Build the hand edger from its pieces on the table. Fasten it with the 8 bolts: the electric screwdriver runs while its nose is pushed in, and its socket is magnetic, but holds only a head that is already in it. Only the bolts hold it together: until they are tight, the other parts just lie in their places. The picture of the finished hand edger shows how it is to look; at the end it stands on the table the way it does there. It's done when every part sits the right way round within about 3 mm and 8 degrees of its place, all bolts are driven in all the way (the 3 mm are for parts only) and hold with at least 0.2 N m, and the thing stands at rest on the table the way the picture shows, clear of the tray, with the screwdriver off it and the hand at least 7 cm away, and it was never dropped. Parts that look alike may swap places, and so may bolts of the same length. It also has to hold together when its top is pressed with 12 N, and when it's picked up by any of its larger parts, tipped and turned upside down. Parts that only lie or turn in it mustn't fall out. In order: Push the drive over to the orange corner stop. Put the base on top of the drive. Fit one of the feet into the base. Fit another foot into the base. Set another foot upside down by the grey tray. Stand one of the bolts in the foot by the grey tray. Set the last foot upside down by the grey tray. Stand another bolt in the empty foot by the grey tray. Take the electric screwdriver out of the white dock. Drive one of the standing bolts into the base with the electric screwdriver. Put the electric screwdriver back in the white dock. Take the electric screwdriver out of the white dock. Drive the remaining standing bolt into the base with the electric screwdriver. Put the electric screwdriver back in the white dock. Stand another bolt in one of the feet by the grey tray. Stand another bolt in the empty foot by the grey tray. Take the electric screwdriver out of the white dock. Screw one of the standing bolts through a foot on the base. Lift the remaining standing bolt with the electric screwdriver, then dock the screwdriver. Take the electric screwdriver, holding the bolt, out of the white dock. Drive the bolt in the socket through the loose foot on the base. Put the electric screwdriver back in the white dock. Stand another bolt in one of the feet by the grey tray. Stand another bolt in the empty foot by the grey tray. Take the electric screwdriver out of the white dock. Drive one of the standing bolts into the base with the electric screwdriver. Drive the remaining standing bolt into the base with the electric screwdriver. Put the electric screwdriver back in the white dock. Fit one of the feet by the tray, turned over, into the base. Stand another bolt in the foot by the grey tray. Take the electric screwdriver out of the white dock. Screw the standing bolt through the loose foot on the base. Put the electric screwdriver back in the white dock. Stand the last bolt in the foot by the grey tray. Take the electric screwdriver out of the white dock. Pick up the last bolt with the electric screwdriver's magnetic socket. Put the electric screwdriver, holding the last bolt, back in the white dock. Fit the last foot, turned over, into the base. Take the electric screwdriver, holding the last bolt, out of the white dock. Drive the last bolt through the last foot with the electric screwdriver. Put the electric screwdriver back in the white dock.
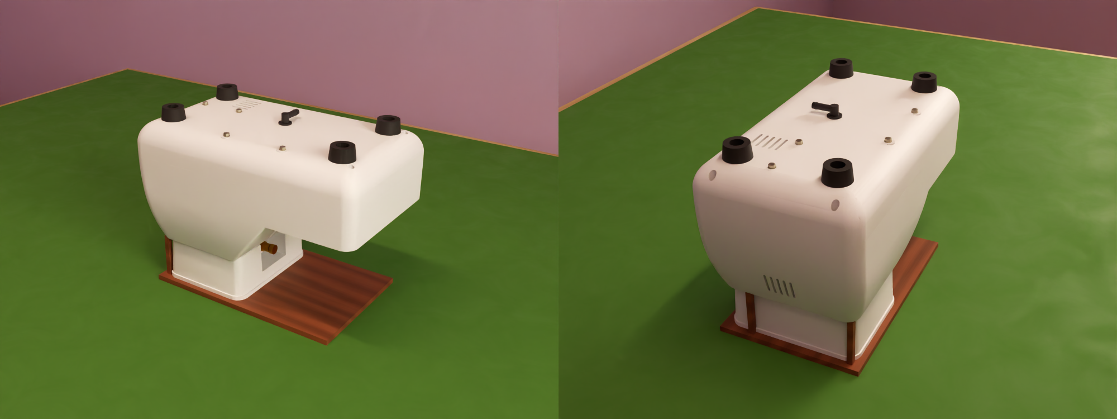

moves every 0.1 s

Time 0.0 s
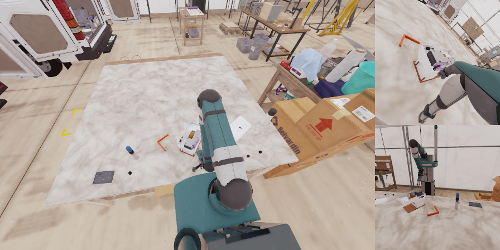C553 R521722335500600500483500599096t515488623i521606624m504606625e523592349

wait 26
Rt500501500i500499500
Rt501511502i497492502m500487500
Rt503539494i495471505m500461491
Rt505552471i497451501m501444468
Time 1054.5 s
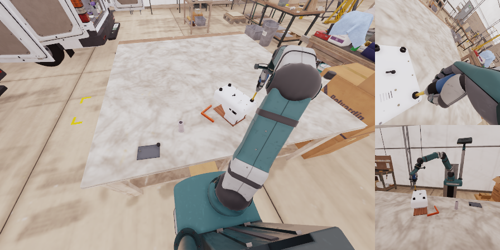C553 R611617411502600491540508592028t515526624i524569625m506569624e561546312

hold
hold
hold
hold
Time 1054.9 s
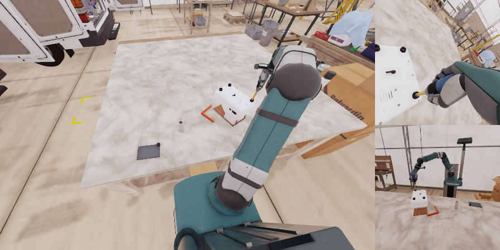C553 R611617411502600491540508591028t515526624i523569625m506568624e561546312

hold
hold
R500505500
hold
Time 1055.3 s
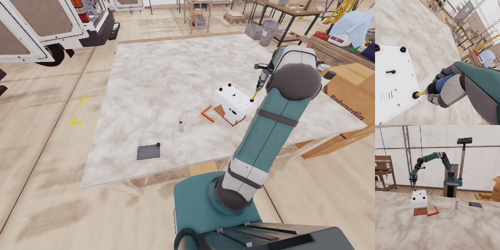C553 R611618411502600491540508591028t515526624i523569625m506568624e561546312

hold
hold
R500505500
hold
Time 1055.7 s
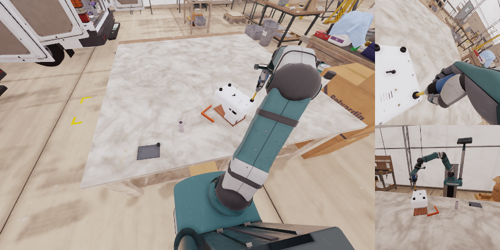C553 R611618411502600491540508592028t515526624i523569625m506568624e561546312

hold
hold
hold
hold
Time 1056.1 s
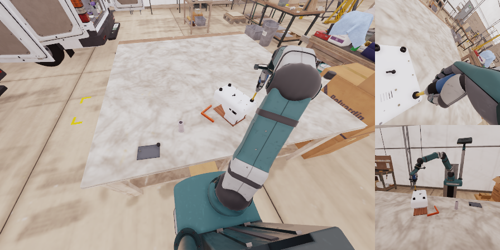C553 R611618411502600491540508592028t515526624i523569625m506568624e561546312

R500505500t504530489
hold
hold
hold
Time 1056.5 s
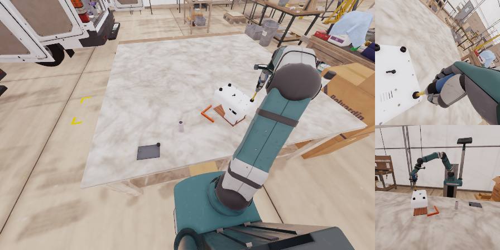C553 R611618411502600491540508592028t515526624i523569625m506568624e561546312

hold
R500505500
hold
Rt513529490i498487497
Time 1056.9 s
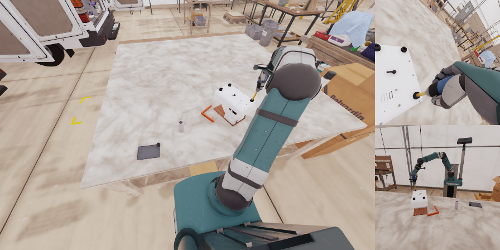C553 R611618412503600491539507592027t504527623i524567625m507570624e561546312

Rt518529490m499485495
hold
Rm499487495
R499505501t507530489i498485496
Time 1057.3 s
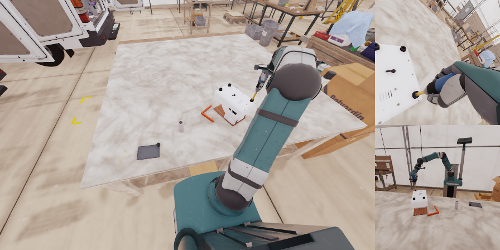C553 R612618411503600491539508592028t516526624i524570626m506568624e561546312

hold
R498505501t505530489
hold
hold
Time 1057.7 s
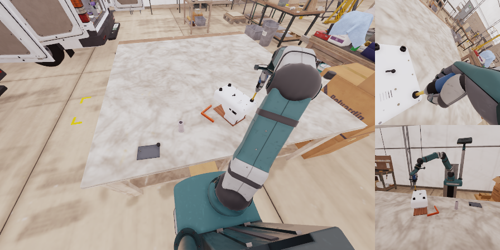C553 R612618411503600491540508592028t516526624i523570626m506567624e561546312

hold
hold
R498506501
Rt505530489
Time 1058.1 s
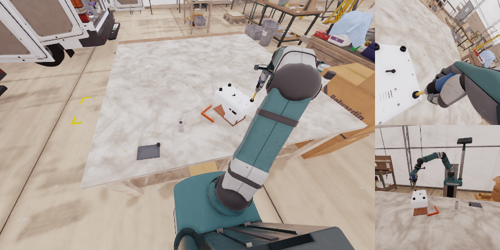C553 R612618411503600491540507592028t516526624i523570626m506567624e561546312

R498505501
hold
Rm500489496
hold
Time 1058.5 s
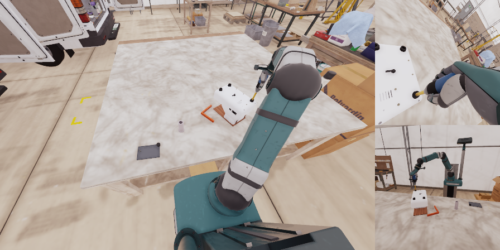C553 R612618411503600491540507592028t516526624i523570626m506567624e561546312

hold
Rt504530489
hold
hold
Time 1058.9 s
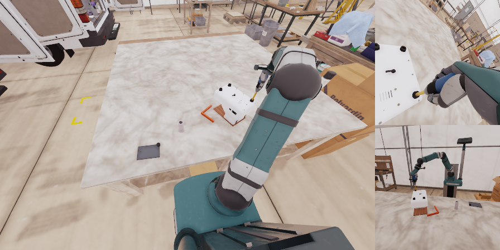C553 R612618411503600491540507592028t515526624i523570626m506567624e561546312

hold
hold
hold
hold
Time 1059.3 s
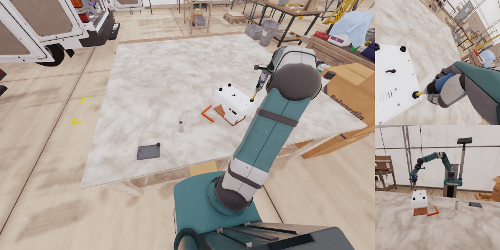C553 R612618411503600491540507592028t515526624i523570626m506567624e561546312

hold
hold
R499502501
R498495501
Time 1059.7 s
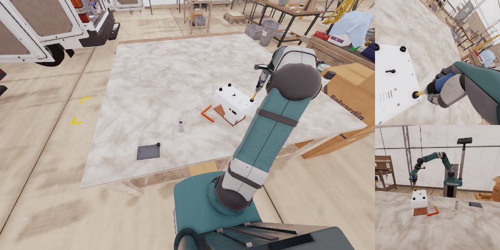C553 R612618411502600491540508591028t515526624i523570626m506568624e561546312

R498489501
R498485501
R497480500
R495481500i498484495
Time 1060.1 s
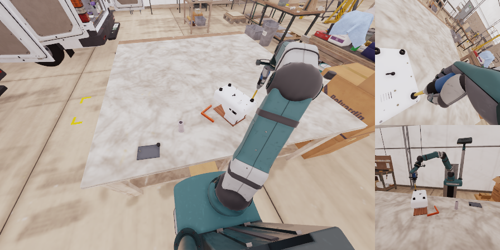C553 R611611411502600491540508592028t516526624i524570626m506568625e560546311

R489484499500499500500
R479486496500497500500
R468486492500495500500t503529489
R457485490500494500500
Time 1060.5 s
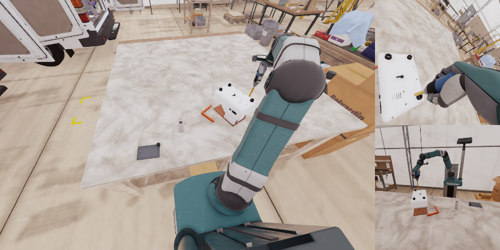C553 R600606409503600491534508594028t516526624i523571625m506568625e556542307

R451487489500493501500
R448489489500492501500
R447492489500492501500
R447493489500491501500t502529489
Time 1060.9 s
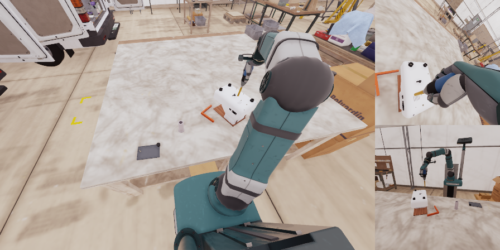C553 R579602404504600491523507597028t516527624i523571625m506568625e547536297

R447496488500491501500
R447500487500491501500
R448506487500490501500
R450512487499490501500
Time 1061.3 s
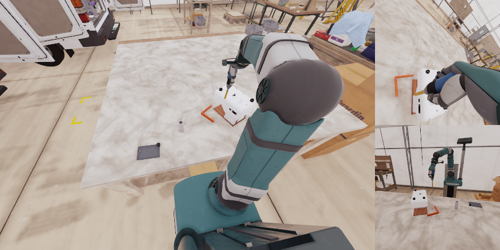C553 R557603398505600492509507599028t516527624i523571625m506568625e541533288

R452517487499491501500
R454518486500491501500
R454519485500490500500
R454520487500490500500
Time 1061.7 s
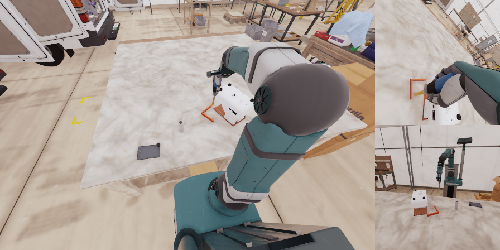C553 R538612392506600493495508600028t516527624i523571625m506568625e538532283

R453522489500490501500
R452523490500490501500
R452523491500489500500
R453523493500489500500
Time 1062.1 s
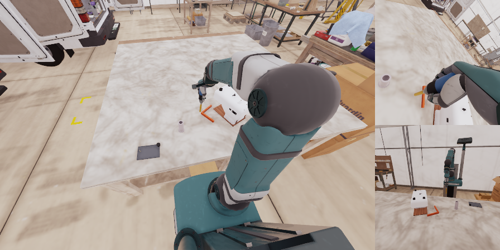C553 R522621389507600494481508598028t516527624i523571625m506568625e536532283

R453524494500490501500
R452526493500490501500
R452525493500489501500
R454524493500490500500t502529489
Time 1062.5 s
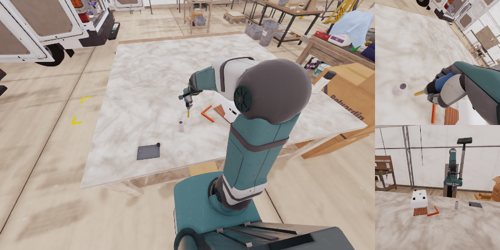C553 R503631386508600495466508594027t515527624i523571625m506567625e532533289

R460521494500491501500
R469515495500494501500
R480509496500496501500
R490503497t502529490
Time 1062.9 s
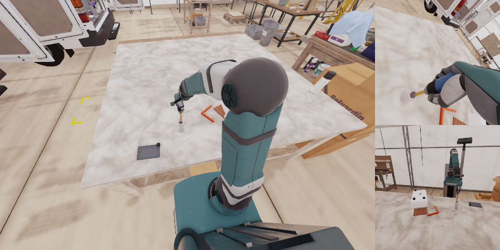C553 R490639384508600495457508590027t515527624i523570625m506568625e527535294

R496500499
hold
Rm501488495
hold
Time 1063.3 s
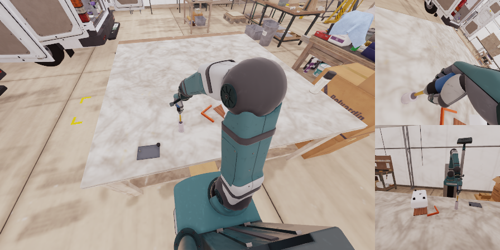C553 R489639384508600495457508590027t514527624i524570625m506568625e527535294

hold
Rt503529489i498484496
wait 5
Rt504529489
Rm499488495
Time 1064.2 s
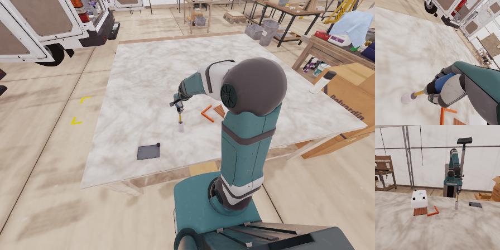C553 R489639384508600495457508590027t515527624i524570626m507568625e527535294

hold
hold
R500501500
R501508499500499499500
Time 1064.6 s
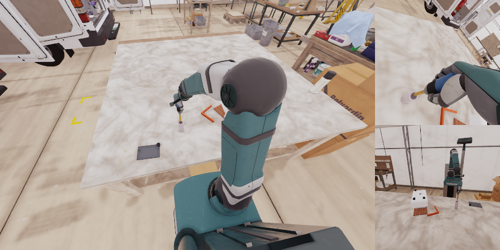C553 R489639384508600495457507590027t515527624i524570626m506568625e527535294

R501515498500498499500
R500522498
R499525499
R499528499
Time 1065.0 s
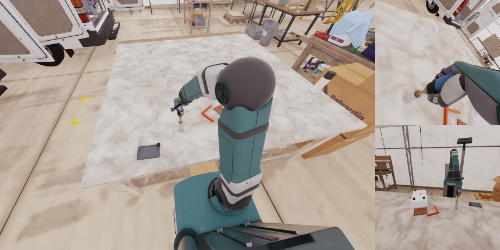C553 R489649384509599495455508589027t515527624i524571626m506568625e525537299

R499527500
R499521500
R499515500
R500510500
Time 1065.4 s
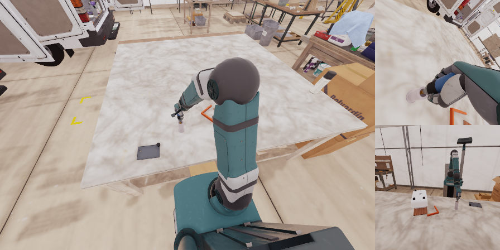C553 R489658384509599495455508589027t515527624i524571626m506568625e523540305

R501508499
R500507499
R500507499
R500507500
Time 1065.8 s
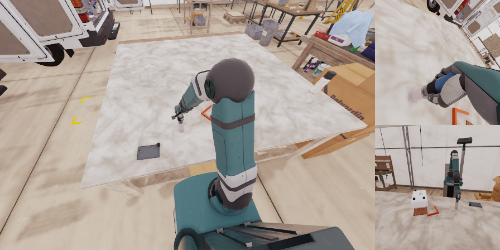C553 R489662384509600496455508589027t515527624i524571626m506568625e522542307

R500506500
R500503500
hold
R499500499
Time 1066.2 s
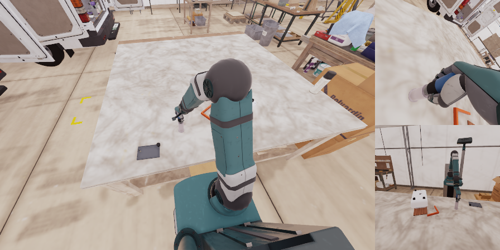C553 R489664384509600496455508589027t515527624i524570626m506568625e521542309

hold
R499500499t503526491i498485496m500489496
Rt501512497i499493498m500495498
R499500500t500499500i500501500m500501500
Rt500498500i500503500m500503500
Rt500496500i500504500m500504500
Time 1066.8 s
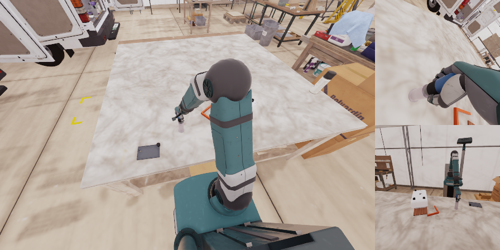C553 R489665384509600496455508589032t514524624i524572626m506570625e521542309

Rt501494500i500505500m500506500
Rt501494500i500502500
Rt501497500i500499500m500502500
Rt500497500i500501500m500502500
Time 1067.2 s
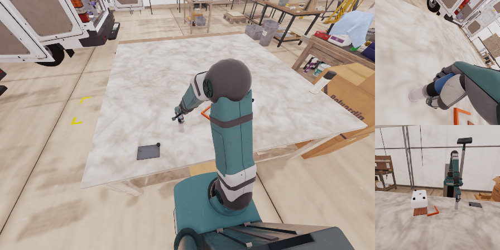C553 R489664384509600496455508589042t515519624i524575626m506575625e521542309

Rt500486500i500513500m500513500
Rt500486500i500514500m500514500
hold
hold
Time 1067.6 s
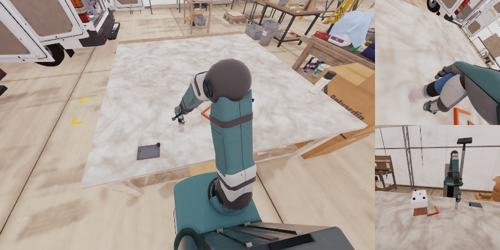C553 R489664384509600496455508589067t515506624i524588626m506588625e521542309

hold
hold
R500493500
R501483500
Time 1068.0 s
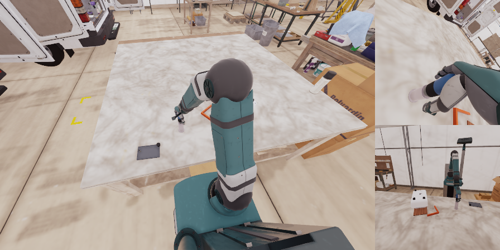C553 R489662383509600496455508589070t515504624i524589626m506589625e521542308

R501470500
R500460500
R500457499
R501459499
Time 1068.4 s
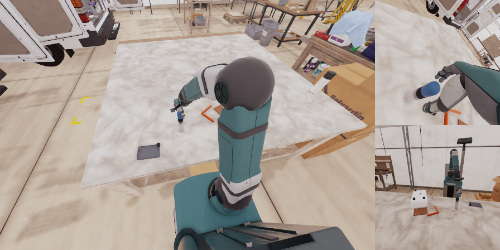C553 R489646383509600496455508589070t515504624i524589626m506589625e525537298

R500467500500500500500
R500476501
R500486501
hold
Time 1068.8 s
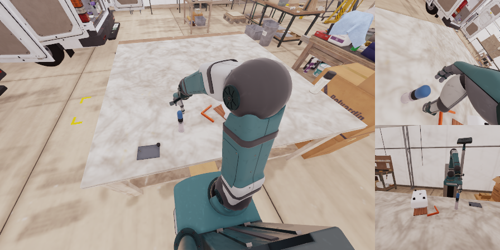C553 R489636384509600496455507589070t515504624i524589626m506589625e528534292

hold
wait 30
Rt500499500i500501500m500499500
Rt500496500i498505500m499488498
Rt500490500i495511500m499469483
